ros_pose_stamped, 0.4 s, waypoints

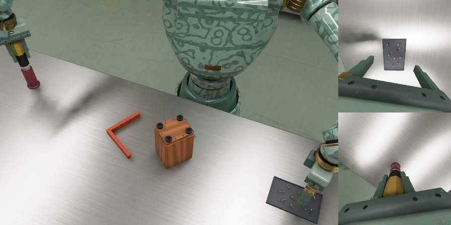R 260 -668 148, 10 7 -99, 63 -78 0, 33. L 599 292 114, 0 1 -100, 87 -49 0, 110. Base. Camera 1066 -32 933, -62 -9 -78, -14 99 0
right_pose: {position: {x: 0.2602, y: -0.6684, z: 0.1475}, orientation: {x: -0.941, y: -0.333, z: -0.057, w: 0.018}}
right_gripper: {position: 0.0335}
left_pose: {position: {x: 0.5986, y: 0.2915, z: 0.1137}, orientation: {x: -0.865, y: -0.503, z: -0.003, w: 0.004}}
left_gripper: {position: 0.1097}
base: {forward: 0.0000, left: 0.0000, turn_left: 0.000}

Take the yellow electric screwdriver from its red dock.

right_pose: {position: {x: 0.2594, y: -0.6682, z: 0.1860}, orientation: {x: -0.941, y: -0.333, z: -0.058, w: 0.018}}
right_gripper: {position: 0.0000}
left_pose: {position: {x: 0.6016, y: 0.2938, z: 0.0984}, orientation: {x: -0.898, y: -0.441, z: -0.001, w: 0.001}}
left_gripper: {position: 0.0697}
base: {forward: 0.0000, left: -0.0002, turn_left: 0.000}
